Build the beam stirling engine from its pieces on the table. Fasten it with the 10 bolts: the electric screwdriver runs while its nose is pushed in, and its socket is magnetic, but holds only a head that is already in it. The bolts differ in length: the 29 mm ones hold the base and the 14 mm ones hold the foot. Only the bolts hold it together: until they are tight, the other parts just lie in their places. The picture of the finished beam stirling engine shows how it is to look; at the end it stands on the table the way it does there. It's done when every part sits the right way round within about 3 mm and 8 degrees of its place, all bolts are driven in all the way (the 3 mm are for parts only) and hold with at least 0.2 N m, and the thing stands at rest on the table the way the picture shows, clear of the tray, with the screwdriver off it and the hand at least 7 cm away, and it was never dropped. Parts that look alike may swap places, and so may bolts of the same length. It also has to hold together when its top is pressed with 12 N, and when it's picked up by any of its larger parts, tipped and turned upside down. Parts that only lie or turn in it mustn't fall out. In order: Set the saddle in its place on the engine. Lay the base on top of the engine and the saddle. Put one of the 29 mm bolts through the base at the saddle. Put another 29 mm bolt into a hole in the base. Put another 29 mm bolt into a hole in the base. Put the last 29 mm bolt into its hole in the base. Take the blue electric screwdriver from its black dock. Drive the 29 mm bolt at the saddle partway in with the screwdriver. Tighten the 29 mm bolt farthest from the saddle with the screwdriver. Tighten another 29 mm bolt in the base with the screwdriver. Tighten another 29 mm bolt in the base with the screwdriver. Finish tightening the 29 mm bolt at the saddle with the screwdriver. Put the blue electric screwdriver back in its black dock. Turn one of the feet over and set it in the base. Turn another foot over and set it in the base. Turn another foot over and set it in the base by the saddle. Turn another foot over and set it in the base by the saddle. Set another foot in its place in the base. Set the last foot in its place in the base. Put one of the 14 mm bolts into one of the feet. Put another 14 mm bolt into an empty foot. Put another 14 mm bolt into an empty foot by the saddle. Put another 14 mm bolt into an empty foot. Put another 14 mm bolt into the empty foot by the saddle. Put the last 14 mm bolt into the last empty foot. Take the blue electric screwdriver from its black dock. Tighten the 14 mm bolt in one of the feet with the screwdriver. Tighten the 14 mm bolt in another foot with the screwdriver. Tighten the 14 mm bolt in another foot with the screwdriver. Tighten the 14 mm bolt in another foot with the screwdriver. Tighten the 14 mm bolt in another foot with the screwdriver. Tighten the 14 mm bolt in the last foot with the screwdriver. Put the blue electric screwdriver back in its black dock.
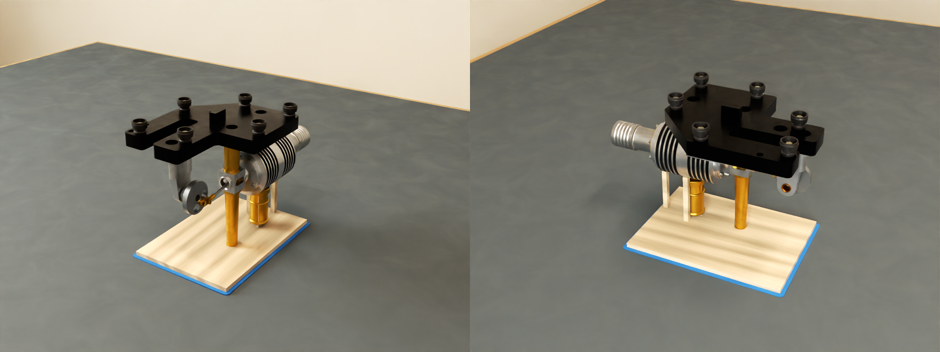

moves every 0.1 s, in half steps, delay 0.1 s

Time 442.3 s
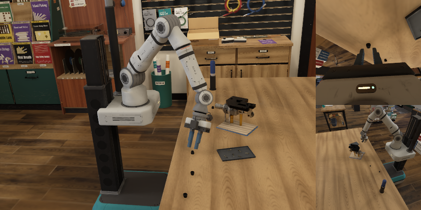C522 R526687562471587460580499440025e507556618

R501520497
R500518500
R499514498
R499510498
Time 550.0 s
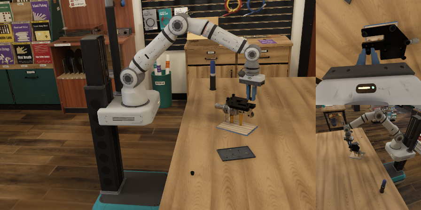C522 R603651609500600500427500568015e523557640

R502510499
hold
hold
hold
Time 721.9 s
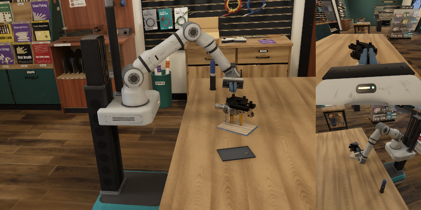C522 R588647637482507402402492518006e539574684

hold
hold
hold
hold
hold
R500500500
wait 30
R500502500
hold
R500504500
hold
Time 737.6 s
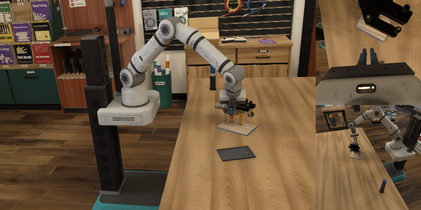C522 R576659588506592538598502478011e511558619

R520528448489576506500
R520528448492576506500
R518530449494576506500
R517530448496576505500
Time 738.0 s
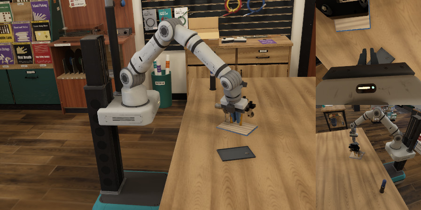C522 R580665577519595525572503431011e510559616

R517532448497576506500
R517536446498576505500
R515538447498576505500
R513536448500576504500
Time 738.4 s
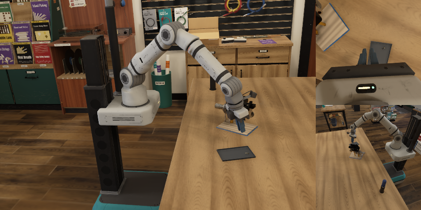C522 R584672566525596511526504403011e512563613

R515536451499576503500
R515536451499576503500
R513534457501572502500
R510530463500564500500
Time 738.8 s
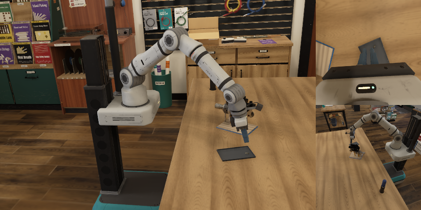C522 R587679556525597498472505404011e515569610

R507526471500550500500
R506526481500532500500
R502526487500518500500
R502524495
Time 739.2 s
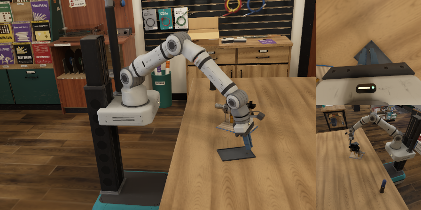C522 R588685550523597491444506417011e518575608

R501514497
R500508500
hold
hold
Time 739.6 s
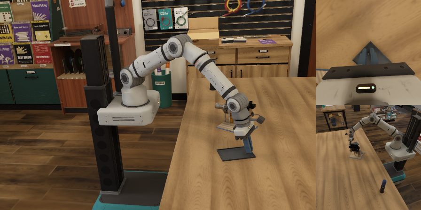C522 R588688549523597490443505418011e519577607

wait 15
R500502500500502500500
R500504500500506500500
R500504500500506500500
R500502500500506500500
hold
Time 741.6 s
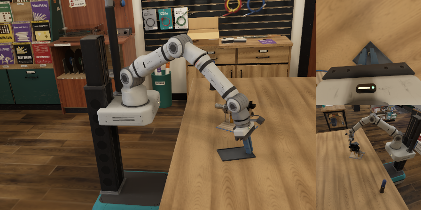C522 R588689549523597490440505420011e519577607

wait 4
R500500500
hold
R500504500
R500506500
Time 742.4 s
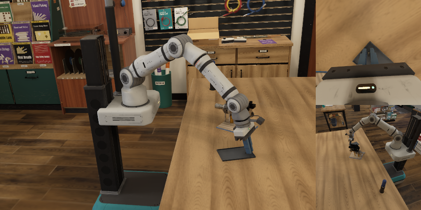C522 R589689549523597489439505421011e520577607

hold
R500502500
R500502500
R500504500
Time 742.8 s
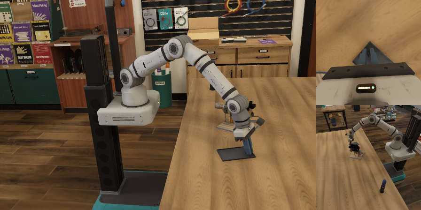C522 R589690549523597489439505421011e520578607

R500504500
R500504500
R500504500
R500504500
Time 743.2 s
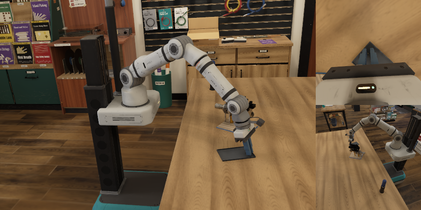C522 R589691549523597489439505421011e520579607

R501504502
hold
R500504500
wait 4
R500504500500500500489
hold
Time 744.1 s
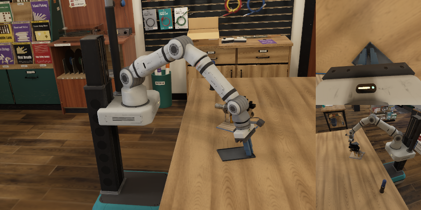C522 R589691549523597489439505421011e520579607

hold
hold
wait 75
R499500503
R499490503
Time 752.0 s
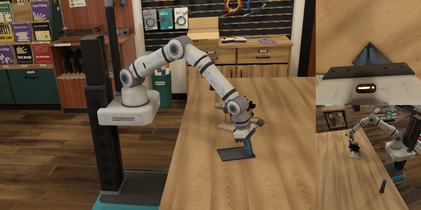C522 R589691549523597489439505421006e520579607

R499478503500498500500
R503466505500486500500
R503464510500470500500
R505470518499450503500
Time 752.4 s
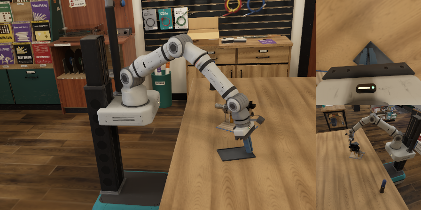C522 R589688550523597490442505419006e519577608

R506474524500434504500
R509474529500426504500
R507472530500426504500
R507472530499426503500
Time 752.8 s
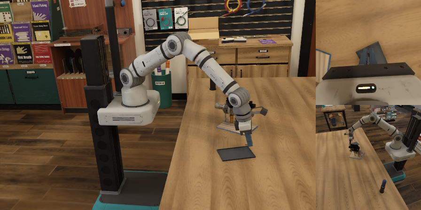C522 R590682555523597499481504402006e519575609

R508474528497424504500
R507474526497424504500
R504474525497426504500
R502472526497426504500
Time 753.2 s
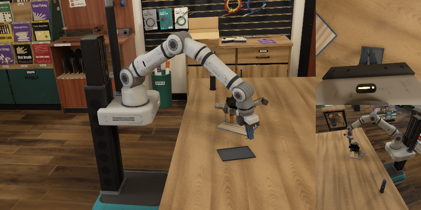C522 R592676561518598508534502406006e519574610

R503472528496426502500
R506472528496424502500
R503472528496424502500
R505470527497426499500
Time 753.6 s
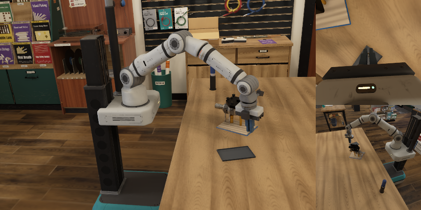C522 R592671567510599513577501436006e521574613

R506470528497426499500
R507468530502426499500
R507466530508426498500
R507466530513426500500
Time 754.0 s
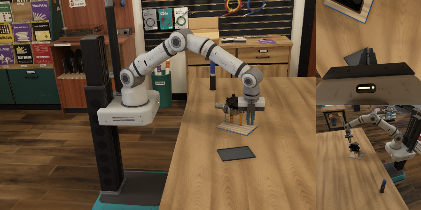C522 R593664573503599515599500484006e523572616

R505468531515426503500
R503470532516426505500
R503470532517426507500
R501466531515426508500
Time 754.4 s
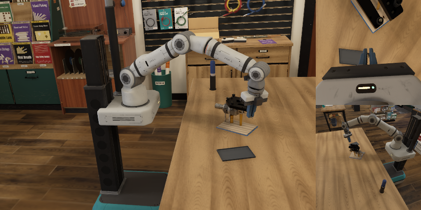C522 R594658580491597524593500536006e526576617

R503468530513426511500
R503468530511426512500
R503468530510428515500
R502464529508428516500
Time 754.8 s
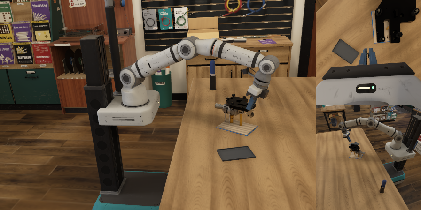C522 R594651586472593523562500578006e533584620

R501464527507426517500
R502468526504426516500
R503474523502426517500
R506476520500426516500
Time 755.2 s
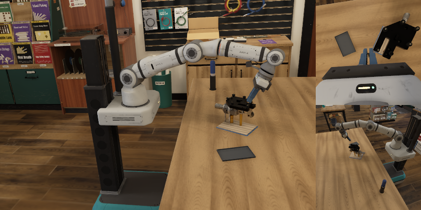C522 R595644591453588507515500599006e539588627

R506482520497428520500
R505484522492438527500
R508488523487448536500
R508494523481456542500
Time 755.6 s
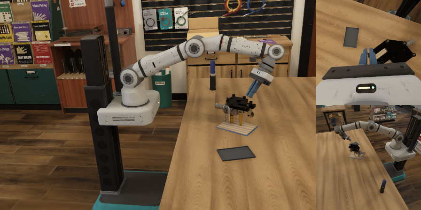C522 R596640595444580479466500594006e542585637

R508498523476460544500
R506498524472462545500
R508502523469464544500
R510506524465464541500
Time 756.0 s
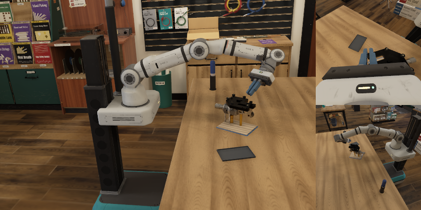C522 R597638599433555450440499580006e547592648

R511508526464462539500
R513508525464462535500
R515508524462466531500
R515506519464470526500
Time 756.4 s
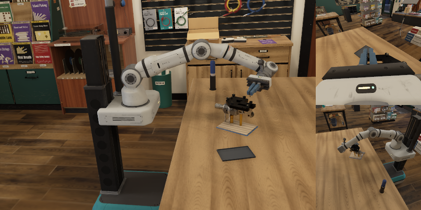C522 R600640604439521423421497562006e550594658

R512506518471474522500
R509510513478482514500
R506518511486488508500
R502522504
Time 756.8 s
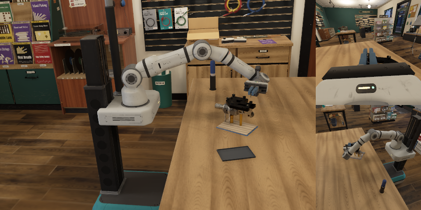C522 R603641608453495412412496547006e551597663

R500518500
R499510498
hold
hold
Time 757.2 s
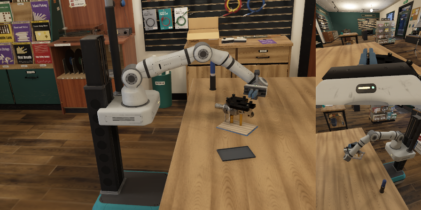C522 R603645609456492411411496545006e552600664

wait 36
R500500500
R500504500
R500508500
R500510500
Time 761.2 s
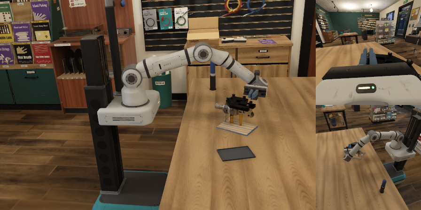C522 R603645609455492411411496545006e552600664

R500508500
hold
hold
hold
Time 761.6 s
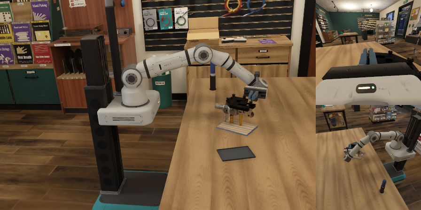C522 R603647609455492411411496545006e552601664

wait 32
R501500502
R499500503
hold
hold
hold
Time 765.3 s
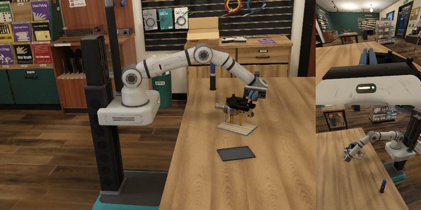C522 R603647609455492411411496545006e552601664

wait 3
R500500500
R500502500
hold
R500504500
hold
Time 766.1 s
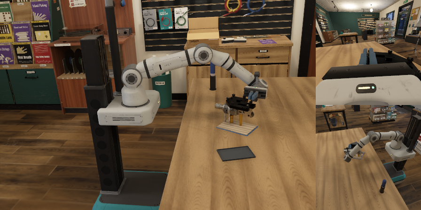C522 R603647609455492411411496545006e552601664

R500504500
R500504500
hold
R500504500
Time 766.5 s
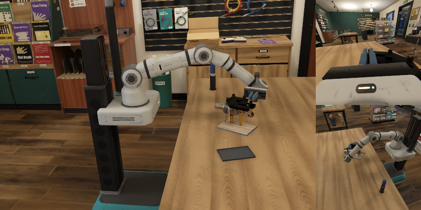C522 R603648609455492411411496545006e553602664

hold
R500504500
hold
hold
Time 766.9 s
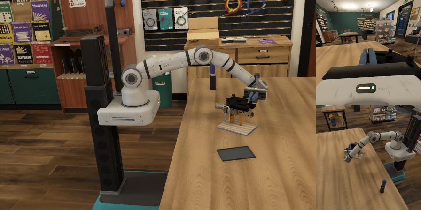C522 R603649609455492411411496545006e553603664

hold
hold
hold
hold
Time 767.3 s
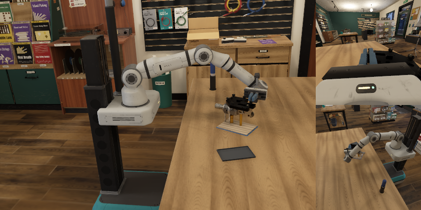C522 R604649609455492411411496545006e553603664

R499500498500500500514
hold
hold
hold
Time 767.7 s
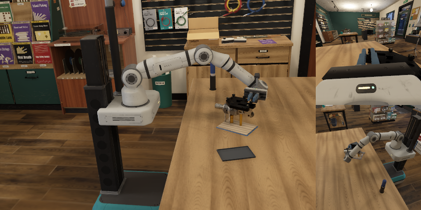C522 R603649609455492411411496545018e553603664

hold
hold
hold
hold
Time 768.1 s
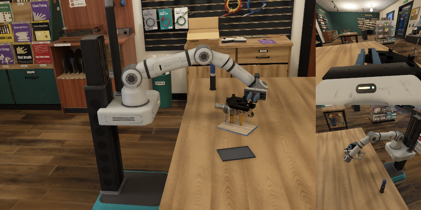C522 R603649609455492411411496545020e553603664

hold
hold
hold
hold
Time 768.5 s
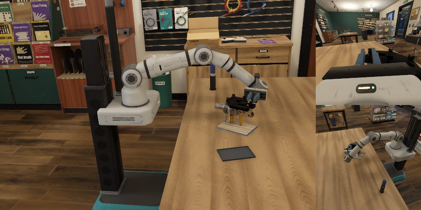C522 R603649609455492411411496545020e553603664

hold
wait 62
R500494500
R500482500
R501472506
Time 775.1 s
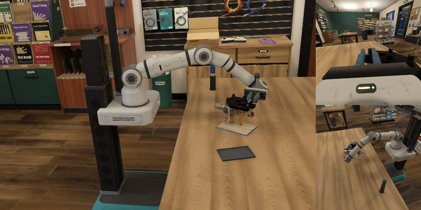C522 R604649609455492411411496545020e553603664

R504468525505500497500
R512472548512500493530
R518480576519500490500
R523490594525502487500
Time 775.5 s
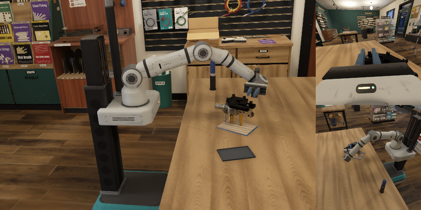C522 R605643613455496411411496545022e552598667

R523494608528502485500
R520494610528502485500
R512494612528502485500
R506496613528502485500
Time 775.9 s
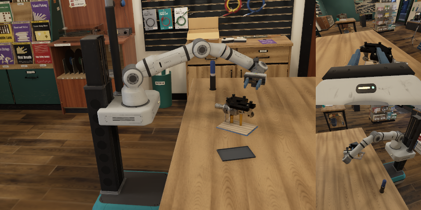C522 R609642634455517412411496545050e550596677

R504496614530502484500
R504494614529502482500
R505494611527502483500
R503494612528502485500
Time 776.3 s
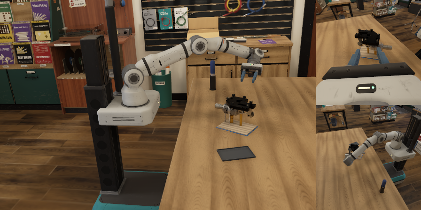C522 R610641658458540419411497545050e548594687

R499496614528502485500
R495496614530502484500
R492496613529504482500
R489492612527504483500
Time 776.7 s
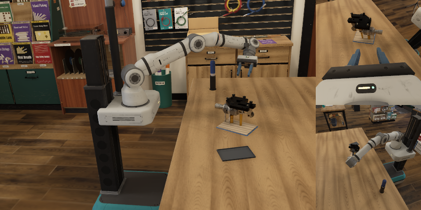C522 R610640681462559429411498546050e545592696

R483492613528502485500
R478494612530502484500
R475492611530502484500
R473492612528502485500
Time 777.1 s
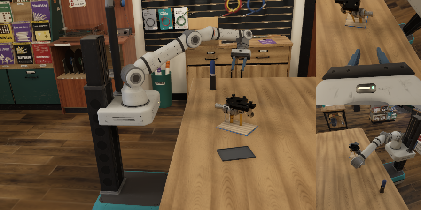C522 R607639704469576443412499547050e540586703

R472492613528502485500
R469492612529504482500
R466490611529504482500
R463490610530502484500
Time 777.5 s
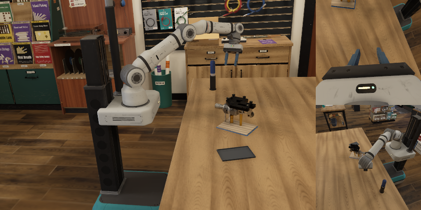C522 R601638727478589460412500548050e533578708

R462490608528502485500
R459488606528502485500
R455488603527502483500
R453488595527502483500
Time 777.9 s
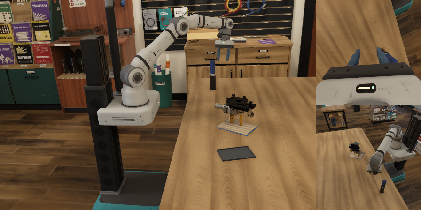C522 R593636750488597479413500549050e524569712

R453490582525502487500
R461494568521502489500
R472504549514500492500
R483512532509500495500
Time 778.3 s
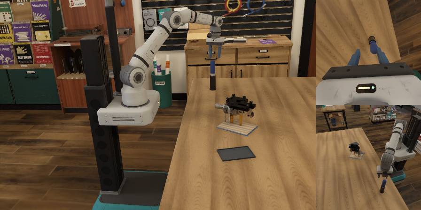C522 R584634767498600496414500551050e514560714

R492518515
R498516505
hold
hold
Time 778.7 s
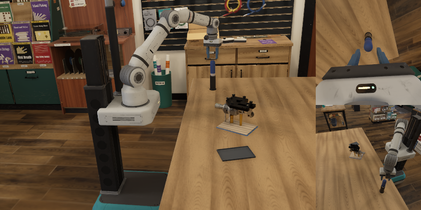C522 R582637772500600499414500551050e513559715

R499500498502500499500
hold
hold
hold
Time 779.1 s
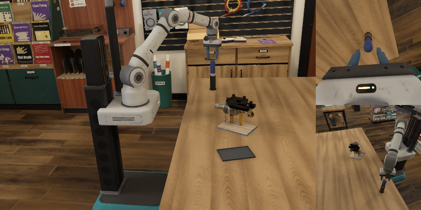C522 R582638772500600500414500551050e512559714

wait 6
R500500500
R501508502
R502518504498500501500
R501532502
R500544500
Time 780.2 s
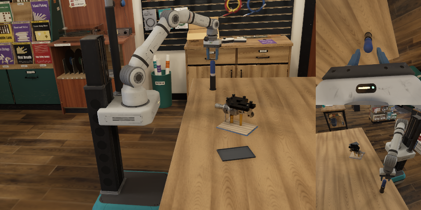C522 R582639772500600500414500551050e513559715

R499550498
R496554497
R499548498
R500538500
